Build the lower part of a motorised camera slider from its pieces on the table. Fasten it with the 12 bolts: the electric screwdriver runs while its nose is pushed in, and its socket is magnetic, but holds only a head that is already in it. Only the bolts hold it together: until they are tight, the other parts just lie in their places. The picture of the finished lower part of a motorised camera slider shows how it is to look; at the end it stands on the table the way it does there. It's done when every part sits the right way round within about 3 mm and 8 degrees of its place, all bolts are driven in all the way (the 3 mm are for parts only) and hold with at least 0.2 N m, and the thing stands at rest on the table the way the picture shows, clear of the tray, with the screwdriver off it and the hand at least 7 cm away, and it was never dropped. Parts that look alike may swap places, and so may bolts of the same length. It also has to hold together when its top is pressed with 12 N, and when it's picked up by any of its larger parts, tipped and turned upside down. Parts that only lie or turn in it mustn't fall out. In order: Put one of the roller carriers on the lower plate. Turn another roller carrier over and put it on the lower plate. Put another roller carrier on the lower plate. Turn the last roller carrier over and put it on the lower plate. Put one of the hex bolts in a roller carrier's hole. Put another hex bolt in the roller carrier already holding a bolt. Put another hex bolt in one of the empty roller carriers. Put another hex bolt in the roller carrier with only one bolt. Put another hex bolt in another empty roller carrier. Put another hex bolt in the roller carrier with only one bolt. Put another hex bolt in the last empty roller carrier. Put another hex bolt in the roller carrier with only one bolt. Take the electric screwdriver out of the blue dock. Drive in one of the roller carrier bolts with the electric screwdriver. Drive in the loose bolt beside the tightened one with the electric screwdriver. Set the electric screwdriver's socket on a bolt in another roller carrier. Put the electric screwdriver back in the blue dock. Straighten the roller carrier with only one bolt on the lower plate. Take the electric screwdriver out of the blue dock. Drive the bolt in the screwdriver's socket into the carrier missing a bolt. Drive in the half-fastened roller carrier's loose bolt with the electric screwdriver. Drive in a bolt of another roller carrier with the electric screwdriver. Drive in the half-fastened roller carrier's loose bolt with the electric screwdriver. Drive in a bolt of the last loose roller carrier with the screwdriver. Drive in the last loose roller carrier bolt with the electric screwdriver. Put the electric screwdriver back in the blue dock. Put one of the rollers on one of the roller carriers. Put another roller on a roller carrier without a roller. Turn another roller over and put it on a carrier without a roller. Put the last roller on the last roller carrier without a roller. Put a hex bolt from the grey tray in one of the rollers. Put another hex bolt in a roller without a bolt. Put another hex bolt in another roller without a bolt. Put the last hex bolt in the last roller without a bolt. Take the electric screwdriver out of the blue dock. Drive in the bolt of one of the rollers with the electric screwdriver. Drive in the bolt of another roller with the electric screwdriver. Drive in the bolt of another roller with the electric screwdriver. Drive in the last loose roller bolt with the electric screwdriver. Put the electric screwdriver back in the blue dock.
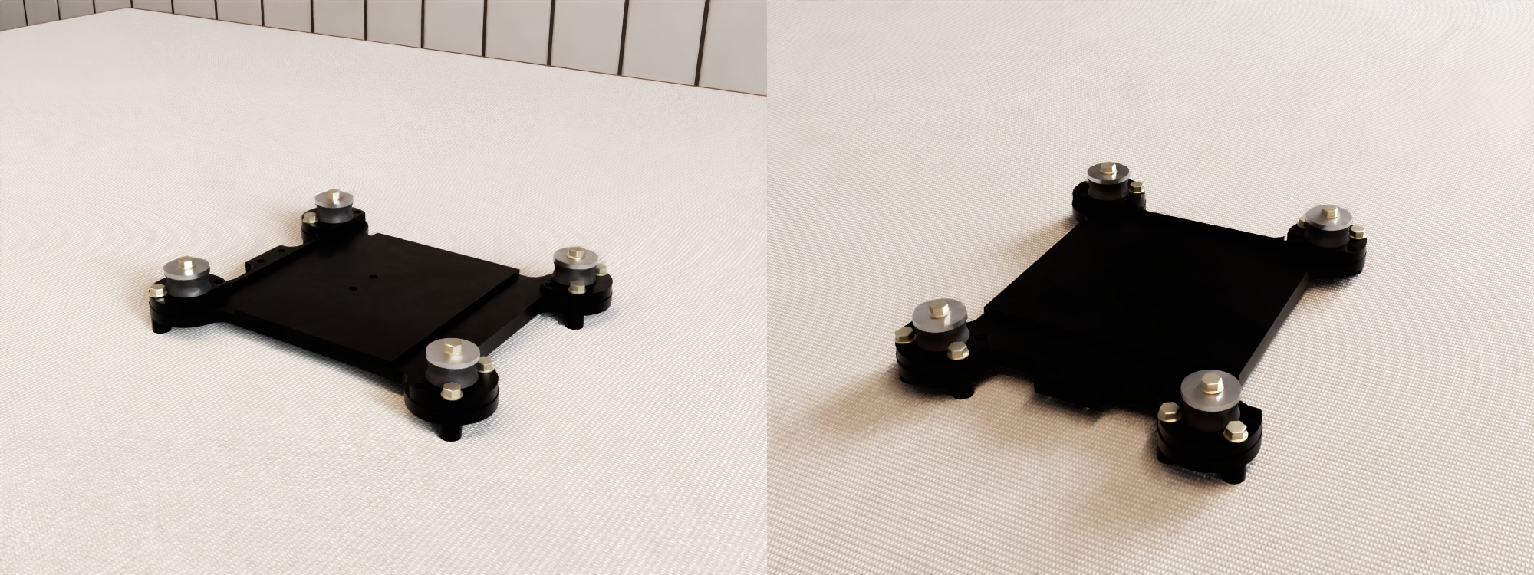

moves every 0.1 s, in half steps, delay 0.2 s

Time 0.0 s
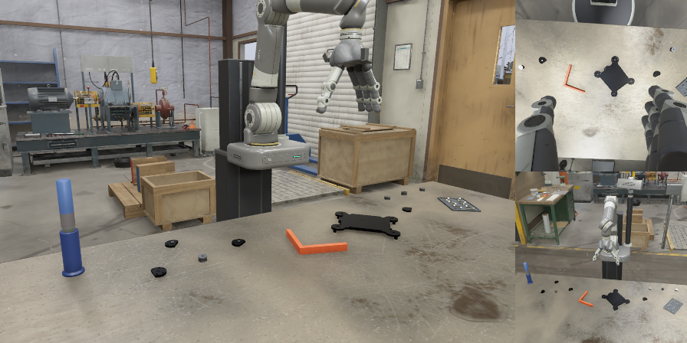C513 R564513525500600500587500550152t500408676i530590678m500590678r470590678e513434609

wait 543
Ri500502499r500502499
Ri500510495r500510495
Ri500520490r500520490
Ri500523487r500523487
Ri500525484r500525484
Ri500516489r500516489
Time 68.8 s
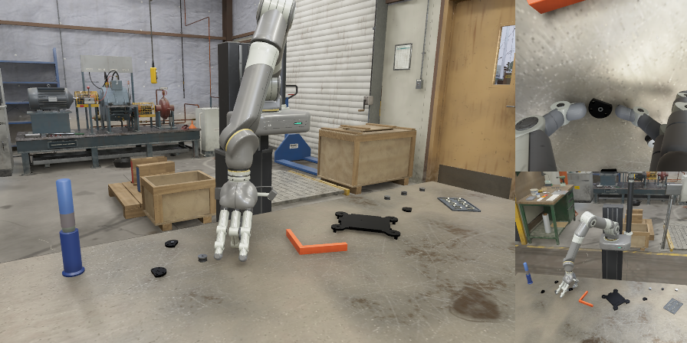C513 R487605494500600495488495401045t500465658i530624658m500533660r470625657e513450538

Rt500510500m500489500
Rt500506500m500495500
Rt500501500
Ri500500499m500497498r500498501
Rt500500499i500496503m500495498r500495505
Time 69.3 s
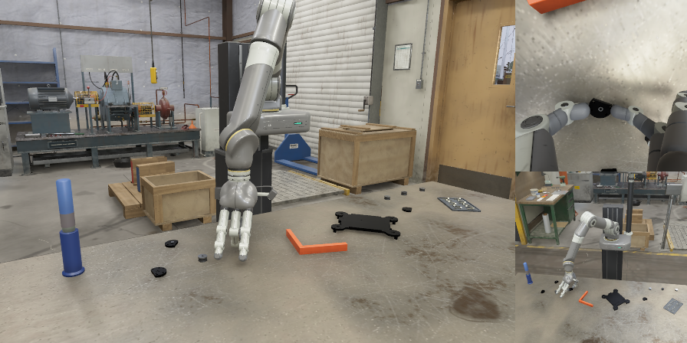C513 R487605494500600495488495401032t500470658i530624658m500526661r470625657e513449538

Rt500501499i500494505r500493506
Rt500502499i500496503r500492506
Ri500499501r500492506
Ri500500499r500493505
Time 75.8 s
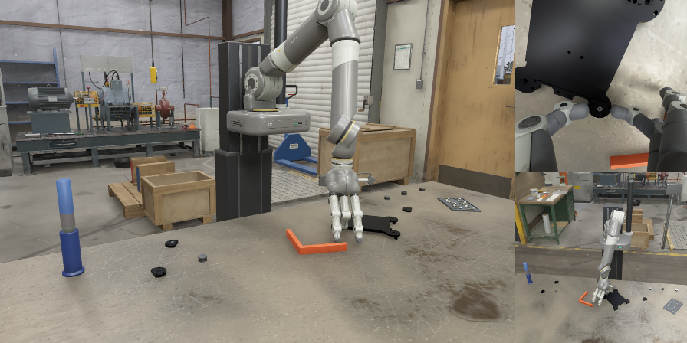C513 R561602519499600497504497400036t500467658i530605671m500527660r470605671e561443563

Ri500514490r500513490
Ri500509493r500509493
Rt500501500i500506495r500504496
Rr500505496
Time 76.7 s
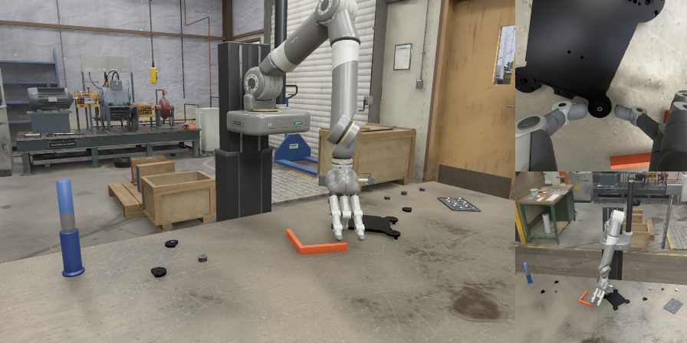C513 R561602519499600497504497400041t500467658i530622659m500531660r470624658e561443563

hold
hold
hold
hold
hold
hold
hold
hold
Ri500504496
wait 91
R500496500
R500482500
R507468505500496500500
R524458519500488500500
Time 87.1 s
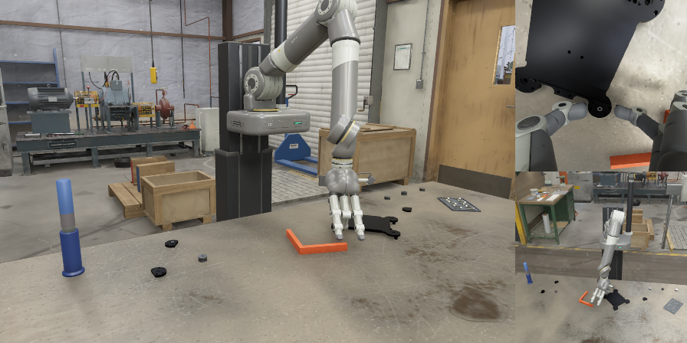C513 R561602519499600497504497400041t500467658i530622659m500531660r470625657e561443563

R546456532500480500500
R566464544500474500500
R577474550500468500500e530484561
R579482554500464500500
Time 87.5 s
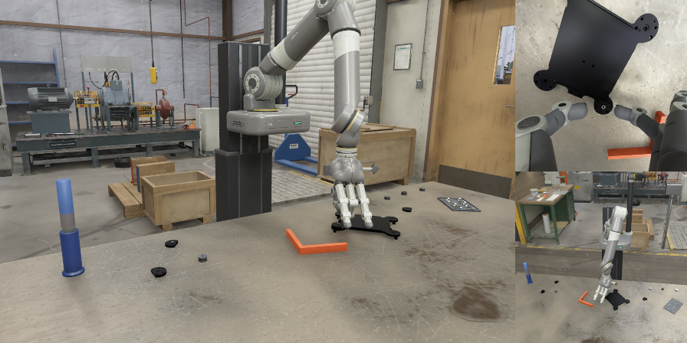C513 R568592524500600497515497401041t500467658i530622659m500531660r470625657e562435574

R582488557500464500500
R582492557500466500500
R582498557500466500500
R582500557500464500500
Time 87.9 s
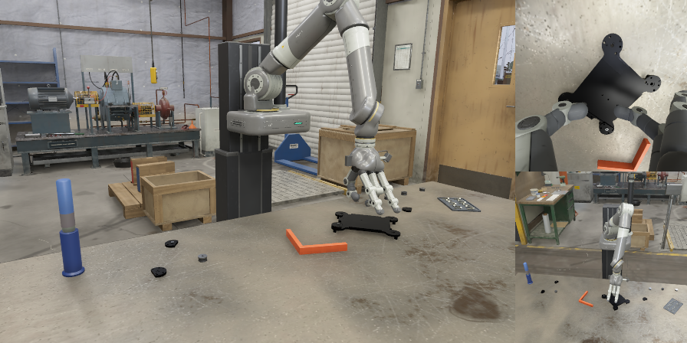C513 R586588536501600497541497409041t500467658i530622659m500531660r470625657e569434586

R583500555499464498500
R583502555499464498500
R581508555500466500500
R579514554502466499500
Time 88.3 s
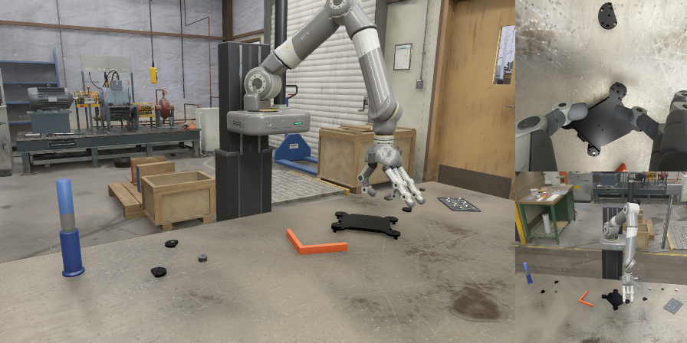C513 R603588547502600497562496421041t500467658i530622659m500531660r470625657e573435592

R578518552500466497500
R570520548500470497500
R559520542500476497500
R538514526499484498500
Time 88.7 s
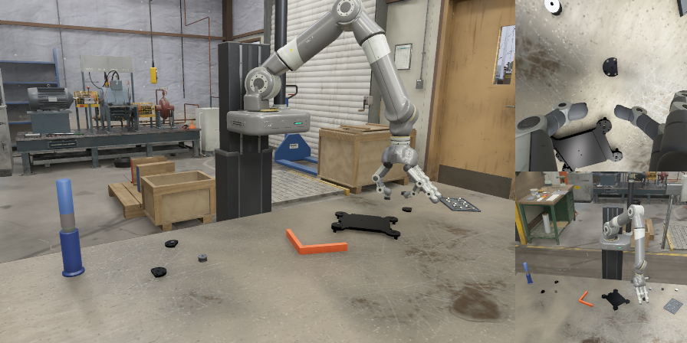C513 R623592560503600498582496443041t500467658i530622659m500531660r470625657e581441599

R520506514500490500500
R508502506
hold
hold
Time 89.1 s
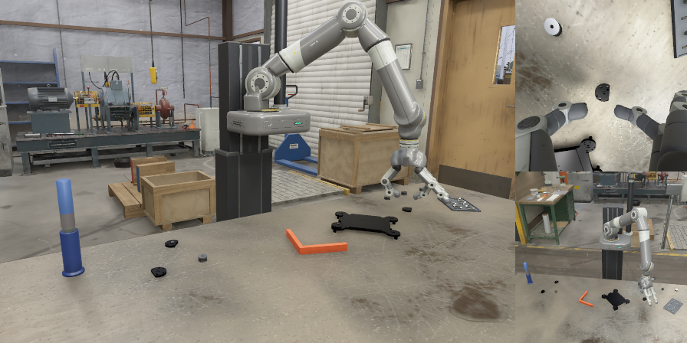C513 R630594566504600498588496453041t500467658i530622659m500531660r470625657e583444601

hold
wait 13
R500502500
R501512502
R504522502
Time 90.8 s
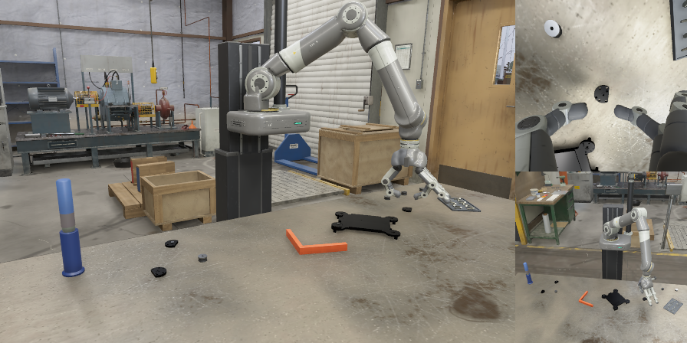C513 R631594565504600498588496453041t500467658i530622659m500531660r470625657e583444601

R505530503
R504532505
R504526502
R500520500
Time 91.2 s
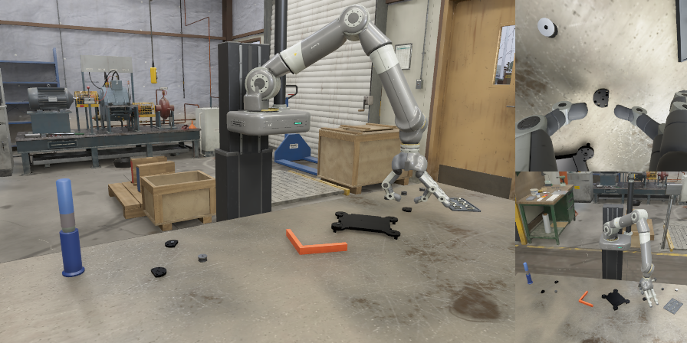C513 R631600566504600498588496453041t500467658i530622659m500531660r470625657e586448600

R500516500
R500514500
hold
hold
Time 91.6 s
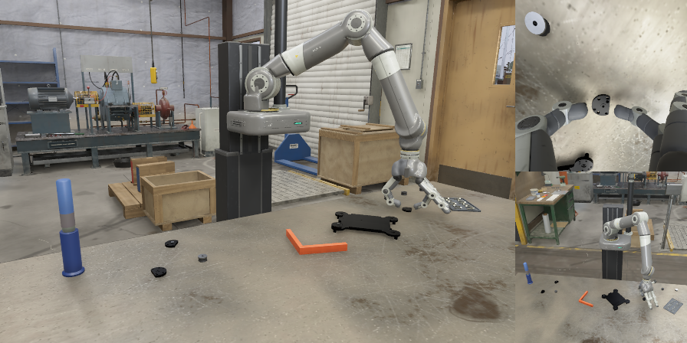C513 R632604566504600498588496453041t500467658i530622659m500531660r470625657e587451599

hold
Rt500509500i500502498m500491500
R500500500t500501500m500498499
Rt500503499i500499500m500496498r500496504
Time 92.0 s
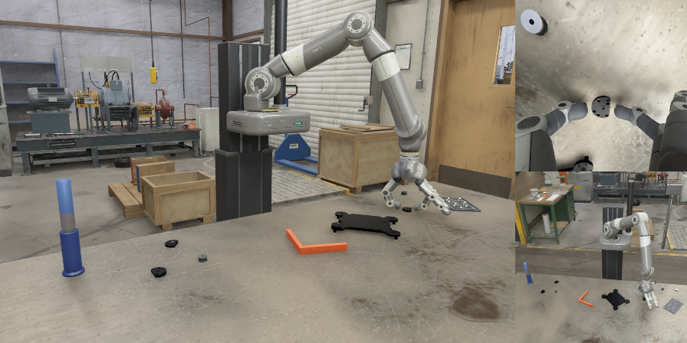C513 R632605566504600498588496453038t500468658i530622659m500530660r470625657e587451599

Rt500502499i500497502m500497498r500493506
Ri500496503r500493506
Ri500498501r500493506
Rt500502500i500501500r500493505
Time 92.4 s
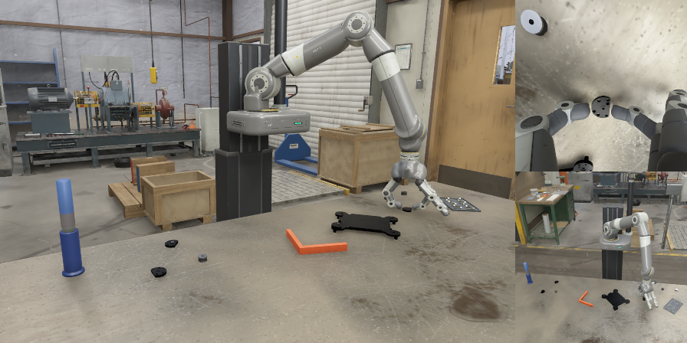C513 R632605566504600498588496453031t500471657i530616665m500525659r470620661e587451599

Ri500502499m500499500r500495504
Rt500502500m500498500
Ri500500499r500497502
Ri500499500m500498500r500500499
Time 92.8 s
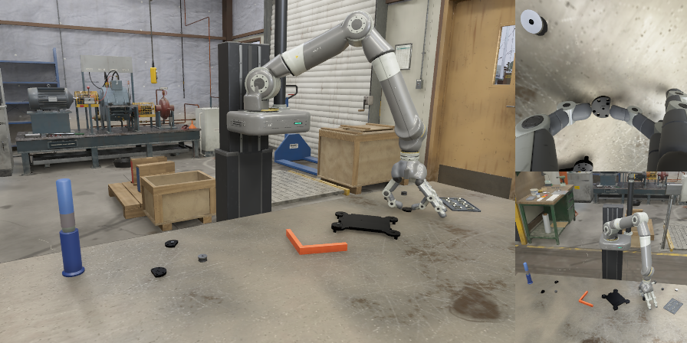C513 R632605566504600498588496453026t500473657i530614666m500523658r470614666e587451599

Rt500502500i500498501r500501499
Ri500494504m500498500r500498501
Ri500493504r500494504
Rt500502499r500495503
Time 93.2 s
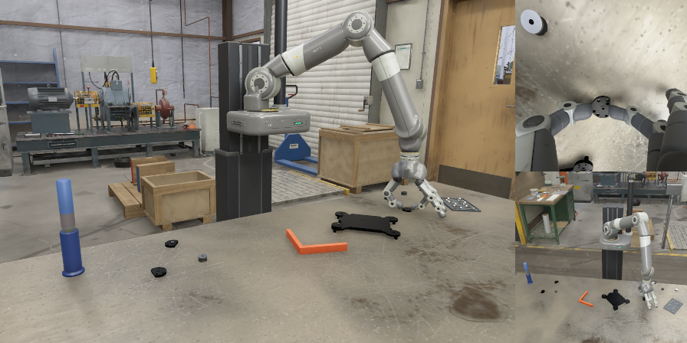C513 R632605566504600498588496453024t500475657i530611667m500522658r470613666e587451599

Rt500503499i500497502m500498500r500496502
Rr500497501
Rm500497499r500498501
hold
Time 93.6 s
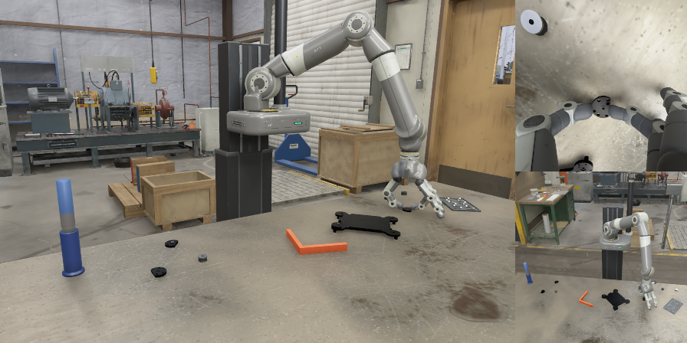C513 R632605566504600498588496453023t500475657i530606670m500522659r470607670e587451599

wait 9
Rt500502500
hold
Rm500496499
hold
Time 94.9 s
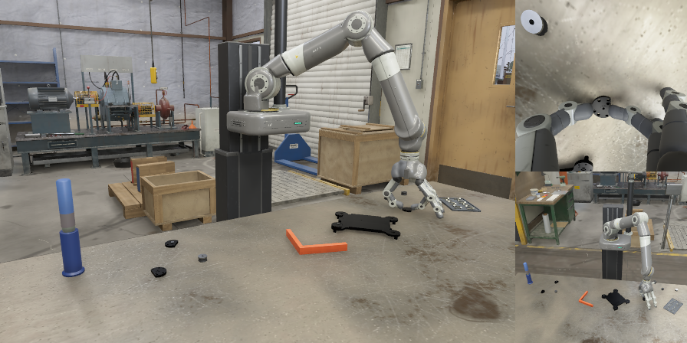C513 R632605566504600498588495453023t500475658i530606671m500522659r470605671e587451599

hold
hold
hold
hold
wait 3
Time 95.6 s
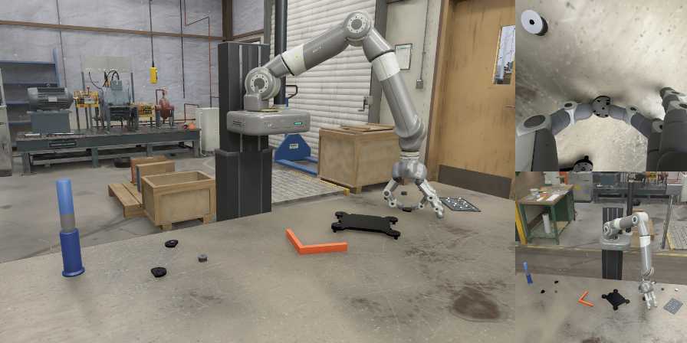C513 R632604566504600498588496453023t500475658i530606671m500521659r470605671e587451599

hold
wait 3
R500500500
R500488500
R499472498t500503499m500496498e492480512
